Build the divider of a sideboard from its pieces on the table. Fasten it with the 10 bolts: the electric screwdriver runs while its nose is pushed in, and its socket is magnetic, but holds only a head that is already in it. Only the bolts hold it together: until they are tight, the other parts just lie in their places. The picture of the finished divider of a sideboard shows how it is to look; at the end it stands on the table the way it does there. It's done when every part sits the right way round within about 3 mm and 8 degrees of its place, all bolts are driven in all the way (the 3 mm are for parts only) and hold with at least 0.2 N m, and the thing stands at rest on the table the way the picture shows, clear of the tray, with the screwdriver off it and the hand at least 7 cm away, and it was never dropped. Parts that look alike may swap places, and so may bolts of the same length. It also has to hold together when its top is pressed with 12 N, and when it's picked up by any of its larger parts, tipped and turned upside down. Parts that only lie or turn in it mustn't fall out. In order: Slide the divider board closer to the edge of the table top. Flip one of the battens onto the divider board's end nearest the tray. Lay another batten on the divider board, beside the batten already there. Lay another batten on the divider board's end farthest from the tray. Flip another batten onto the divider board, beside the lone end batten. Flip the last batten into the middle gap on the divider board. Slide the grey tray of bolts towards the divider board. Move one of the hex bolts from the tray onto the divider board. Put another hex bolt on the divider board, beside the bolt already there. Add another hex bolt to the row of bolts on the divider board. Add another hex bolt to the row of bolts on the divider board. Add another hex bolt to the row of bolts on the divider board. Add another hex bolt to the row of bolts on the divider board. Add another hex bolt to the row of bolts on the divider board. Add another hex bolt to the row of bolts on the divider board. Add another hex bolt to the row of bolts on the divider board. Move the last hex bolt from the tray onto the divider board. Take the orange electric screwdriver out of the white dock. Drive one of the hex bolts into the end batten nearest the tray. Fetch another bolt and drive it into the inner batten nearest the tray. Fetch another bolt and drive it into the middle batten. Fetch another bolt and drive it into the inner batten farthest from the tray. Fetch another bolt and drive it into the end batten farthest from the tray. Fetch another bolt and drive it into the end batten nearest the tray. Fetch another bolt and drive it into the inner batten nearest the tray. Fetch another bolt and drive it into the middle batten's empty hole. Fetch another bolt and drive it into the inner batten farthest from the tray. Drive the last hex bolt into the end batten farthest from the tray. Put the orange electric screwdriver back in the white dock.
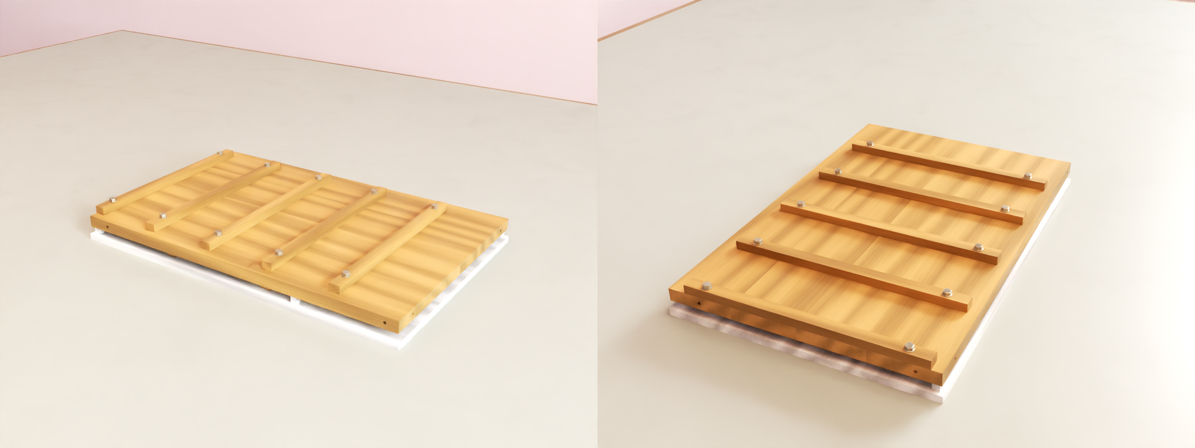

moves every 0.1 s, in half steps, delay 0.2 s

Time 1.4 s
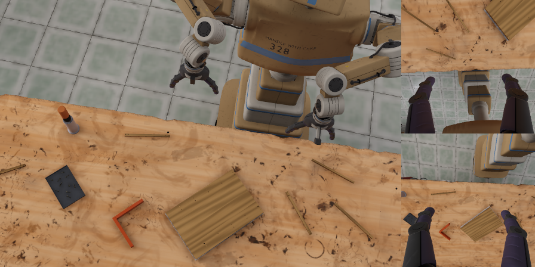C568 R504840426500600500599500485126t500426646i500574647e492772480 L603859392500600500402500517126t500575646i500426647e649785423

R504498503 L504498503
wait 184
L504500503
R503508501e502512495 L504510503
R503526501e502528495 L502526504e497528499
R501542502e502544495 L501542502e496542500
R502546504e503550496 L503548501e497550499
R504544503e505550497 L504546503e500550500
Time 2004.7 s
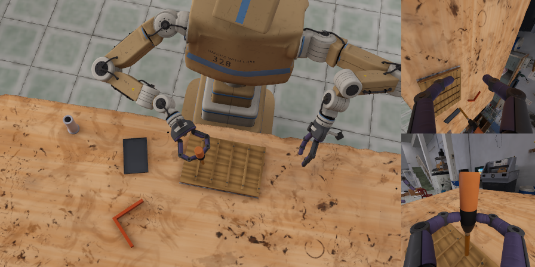C568 R511881380557508418418513444023t500480630i500519630e423883468 L600882378466574442490436424056t500537646i500464646e675833432

R482494500496500502500 L502494495486524476500
R484494499499502503500 L504494496486522476500
R483494497499502503500 L504496496487522475500e492486497
R481490498 L504494496486522473500e492478502
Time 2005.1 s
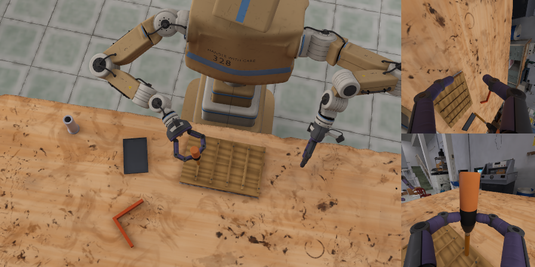C568 R507881379556508418417511445023t500480630i500519630e421881470 L601881376470574440465433435056t500537646i500464646e674830431

R482492500499502503500 L504494496486522473500
R484492499497502504500 L503494496486524473500
R484492499 L503494496487524475500
R482494500498500501500 L504494496487522475500e493486499
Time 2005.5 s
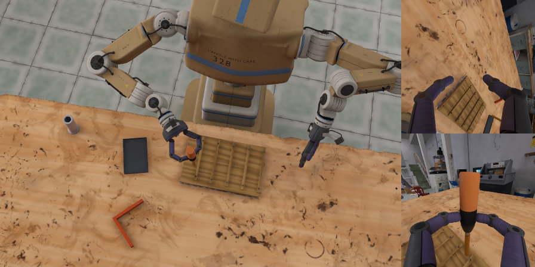C568 R503880379555508417416509446023t500480630i500519630e419879471 L602881374474573437441436450056t500537646i500464646e672827431

R482492500499502503500 L504494496487522475500
R481492498499502503500 L503494496487524475500e495488498
R484492499 L503496496488524472500
R482492500496502502500 L504496496488524472500
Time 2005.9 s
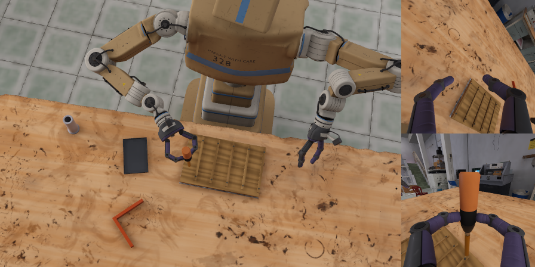C568 R499879378554508416416507446023t500480630i500519630e418877473 L603880373477572435423446468056t500537646i500464646e671825431

R482494500497502504500 L502496495487524475500
R484494499 L503496496487524475500
R486494498499500503500 L503496496489522474500
R484494499497502504500 L504496496489522474500
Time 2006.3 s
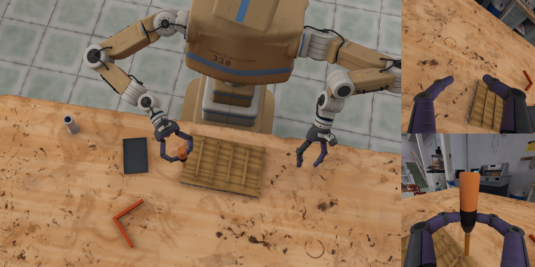C568 R496878377553508416415505447023t500480630i500519630e416875475 L604879371479570432409461488056t500537646i500464646e670824430

R482492500 L504496494489524474500
R484492499 L504496494489524474500
R484492499499502503500 L503494496489522474500
R486492498 L504494498490520476500
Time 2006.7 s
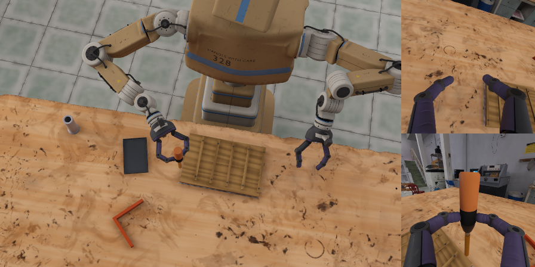C568 R492877377552508415415503448023t500480630i500519630e415874477 L604879370480569430402479507056t500537646i500464646e670824430

R486492498498500501500 L504494498491520478500
R491494500498500501500 L504496498495514485500
R494494501 L502496499495508491500e499496503
L500496500497504495500
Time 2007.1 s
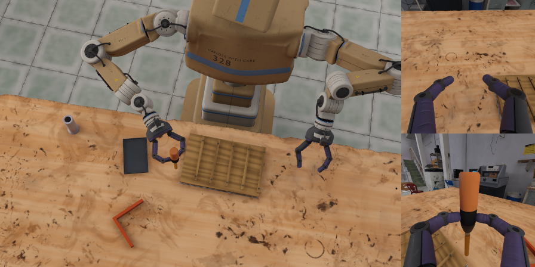C568 R489876376552508415415501448023t500480630i500519630e414872478 L605879368482568429403498523056t500537646i500464646e670824429

hold
hold
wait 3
B499497500
B497490500
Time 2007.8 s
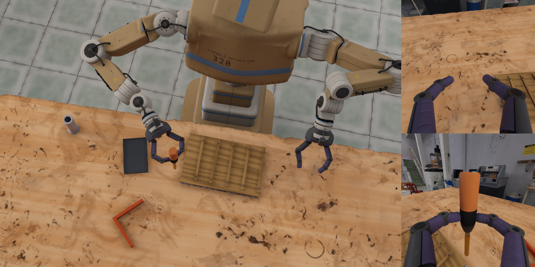C568 R488876376552508415414501448023t500480630i500519630e414872478 L605878368482567428403501526056t500537646i500464646e669823430

R497496504 B495482500
B493474500
B491467500
B488460500
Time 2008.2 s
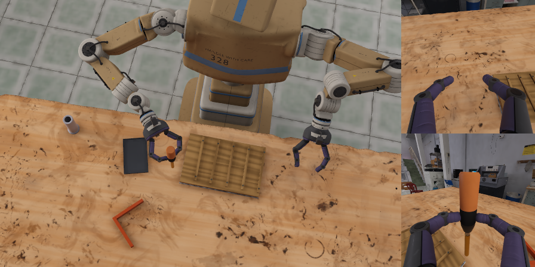C568 R485876377552508415414501448023t500480630i500519630e410872481 L602879370482567428403501525056t500537646i500464646e665823431

B487453499
B486448499
B484445500
B483441500
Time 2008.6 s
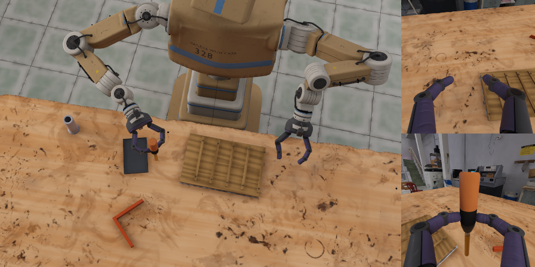C568 R468876385551508415414501448023t500480630i500519630e394872488 L585878377482567428403501526056t500537646i500464646e649823439

B482439499
B482436499
B482434499
B482436500
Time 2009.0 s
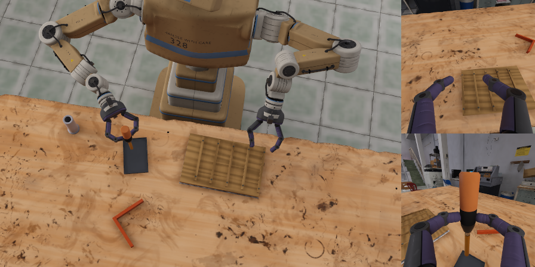C568 R444876397551508415414501449023t500480630i500519630e371872500 L561878389482567428403501526056t500537646i500464646e626823450

B482438500
B483440499
L502498504 B484444499
B485447500
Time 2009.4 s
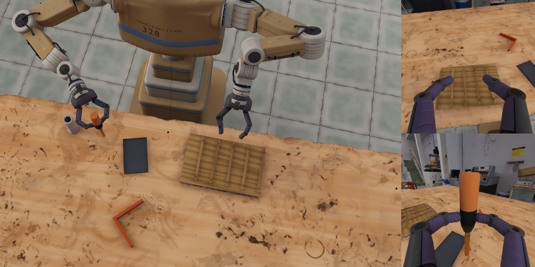C568 R418876409551508415414501449023t500480630i500519630e344872512 L535878401482567428403501526056t500537646i500464646e599823463

B486453500
B488459500
B491466499
B493473499
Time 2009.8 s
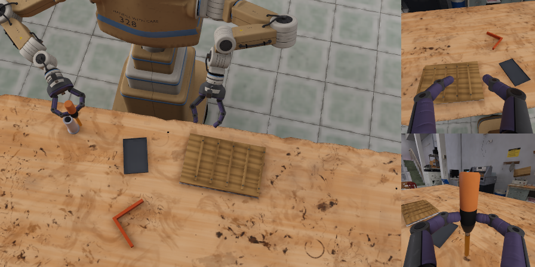C568 R396876420551508414414501449023t500480630i500519630e323872523 L513878412482567428403501526056t500537646i500464646e578823473

B494480500
B496488500
hold
hold
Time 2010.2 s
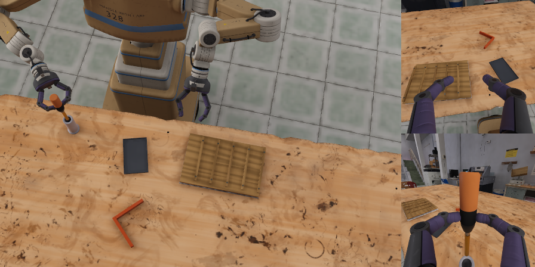C568 R384876425551508414414501449023t500480630i500519630e311872529 L501878417482567428403501526056t500537646i500464646e566823478

hold
hold
hold
hold
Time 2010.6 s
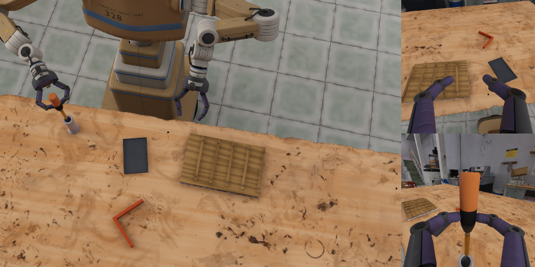C568 R384876426551508414414501449023t500480630i500519630e310872529 L501879418481567428403501526056t500537646i500464646e565823479

hold
hold
hold
hold
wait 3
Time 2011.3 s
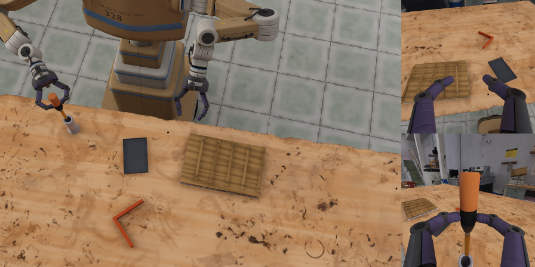C568 R383876426551508414414501449023t500480630i500519630e310872529 L500878418481567428403501526056t500537646i500464646e565823479

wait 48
R501498502
R502502504
R500508504
R501518506
R501532506
R501544506499498503500
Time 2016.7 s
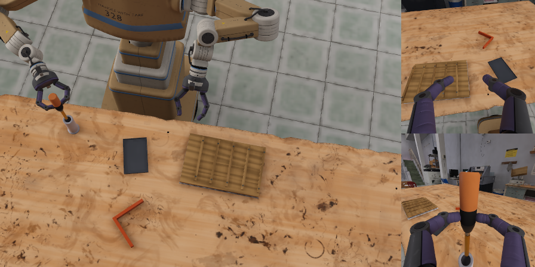C568 R383878426551508414414501449023t500480630i500519630e310873530 L500878418481567428403501526056t500537646i500464646e565823479

R501556506
R502558504500500500500
R501560502
R499552503
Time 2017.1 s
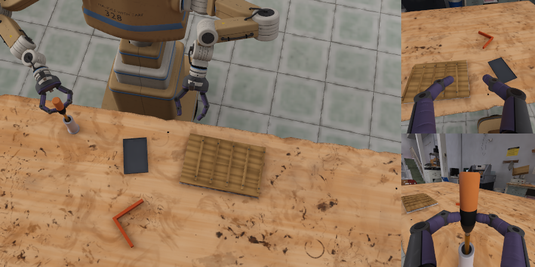C568 R384891427552508415414500448023t500480630i500519630e312879531 L500878418481567428403501526056t500537646i500464646e565823479

R500544504
R502534504
R502522504
R501510502
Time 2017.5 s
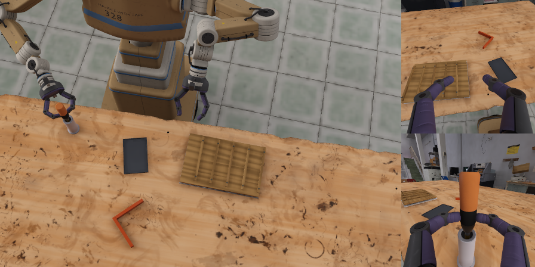C568 R383900427551508415414500448023t500480630i500519630e314883532 L500878418481567428403501526056t500537646i500464646e565823479

R501504502
hold
hold
hold
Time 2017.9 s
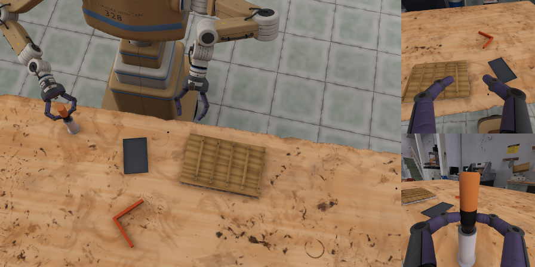C568 R384903427551508415414500448023t500480630i500519630e315885532 L500878418481567428403501526056t500537646i500464646e565823479

R501496502
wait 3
R501498502
R502502504
R502504504
R501504502
R500504500
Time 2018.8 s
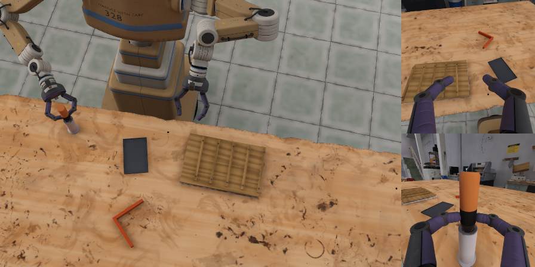C568 R384904428551508415414500448023t500480630i500519630e315885532 L500878418481567428403501526056t500537646i500464646e565823479

R500504500
R500506500
R501496502
R499496503
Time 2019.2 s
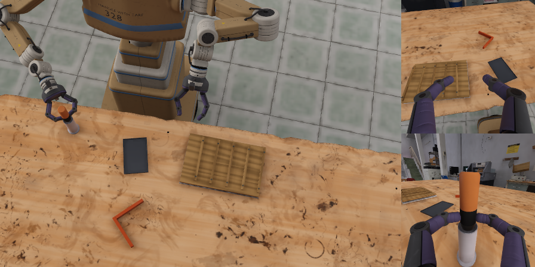C568 R384905427551508415414500448023t500480630i500519630e316886532 L500878418481567428403501526056t500537646i500464646e565823479

hold
hold
hold
hold
hold
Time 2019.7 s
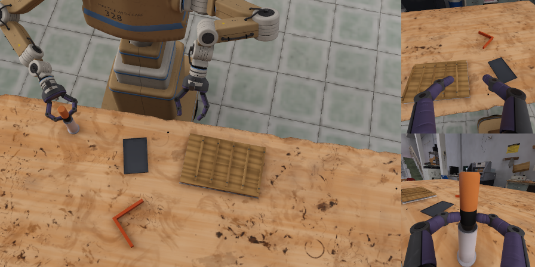C568 R384905427551508415414500448023t500480630i500519630e316886532 L501878418481567428403501526056t500537646i500464646e565823479

Rt500512493i500482490
Rt500505498i500492497
Rt500499500i500501500
Rt500497500i500503500
Rt500495500i500505500
Rt500491500i500508500
Rt500493500
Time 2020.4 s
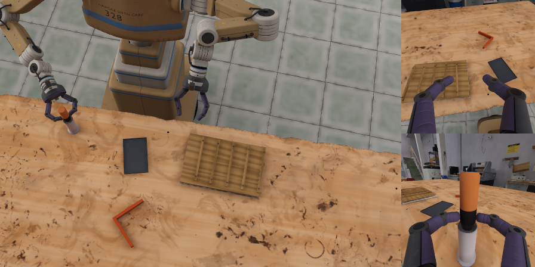C568 R384905427551508415414500449027t500478631i500521630e316886532 L500878418481567428403501526056t500537646i500464646e565823479

Rt500497499i500504500
R501498502
hold
Rt500497500i500503500
Rt500493507i500513512
Rt500489512i500512512
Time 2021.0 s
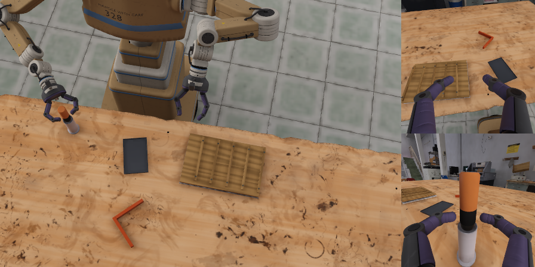C568 R384905427551508415414500448040t500471630i500528631e316886532 L500878418481567428403501526056t500537646i500464646e565823479

Rt500490511
Ri500503503
Rt500495503
Rt500499500
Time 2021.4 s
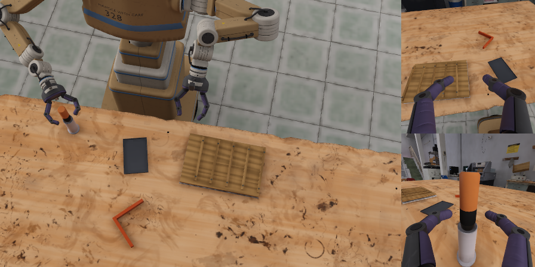C568 R384905427551508415414500448063t500461640i500540642e316886532 L500878418481567428403501526056t500537646i500464646e565823479

Rt500500499
hold
hold
hold
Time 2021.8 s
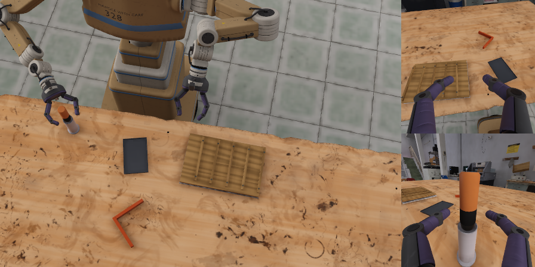C568 R384905427551508415414500448067t500458643i500541643e316886532 L500878418481567428403501526056t500537646i500464646e565823479

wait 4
R498498505
R496496509
R492496515
R488496522
R484494530
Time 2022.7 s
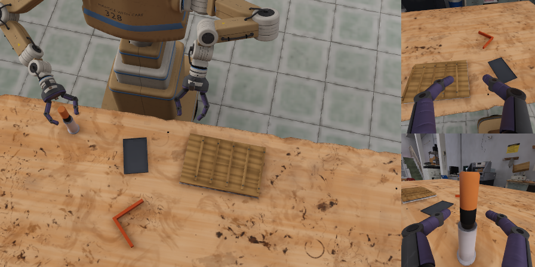C568 R383905428551508415414500449066t500458642i500541643e315886533 L500878418481567428403501526056t500537646i500464646e565823479

R482494536
R480494537
R480494532
R488496524
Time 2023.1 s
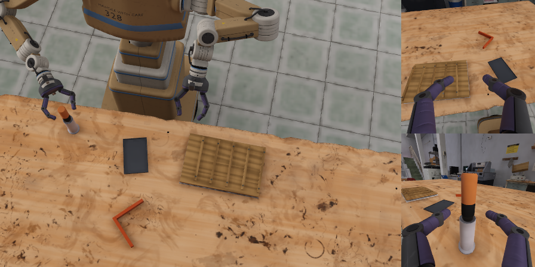C568 R380905434551508415414500449066t500458642i500541643e312883538 L500878418481567428403501526056t500537646i500464646e565823479

R494496514
R497498508
hold
hold
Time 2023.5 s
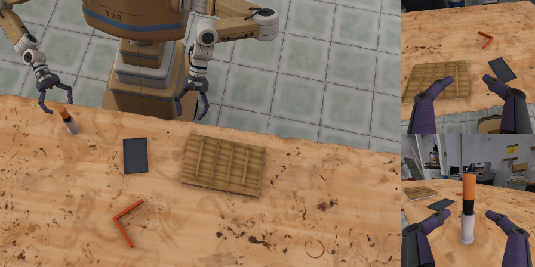C568 R377904439551508415414500448066t500458642i500541643e310879543 L500878418481567428403501526056t500537646i500464646e565823479

hold
hold
hold
hold
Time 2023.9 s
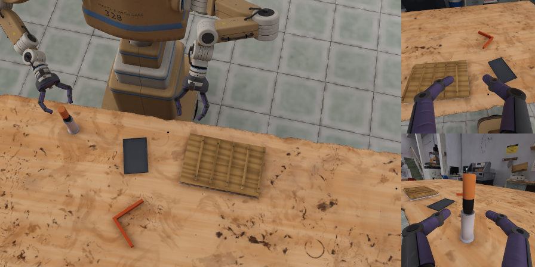C568 R377904439551508415414500448066t500458642i500541643e310879543 L500878418481567428403501526056t500537646i500464646e565823479

hold
hold
hold
hold
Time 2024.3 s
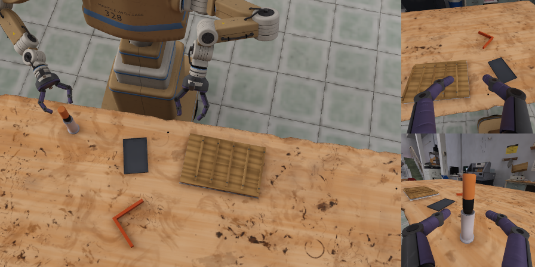C568 R377904439551508415414500448066t500458642i500541643e310879543 L500878418481567428403501526056t500537646i500464646e565823479

done
